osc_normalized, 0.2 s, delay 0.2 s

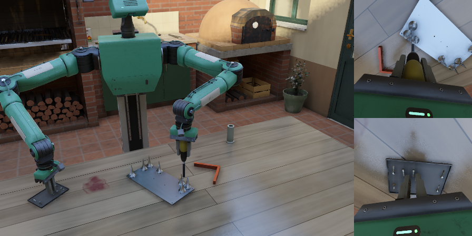R 548 -437 788, 0 1 -100, 86 -50 -1, 12. L 633 148 929, 1 -1 -100, -54 -84 0, 34. Base. Camera 1768 -149 1637, -88 21 -42, 24 97 -2

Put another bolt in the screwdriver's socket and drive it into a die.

[0.000, 0.000, 0.000, 0.000, 0.000, 0.000, 0.78, -0.002, 0.001, 0.001, 0.000, 0.000, 0.000, 0.99, 0.000, 0.000, 0.000]
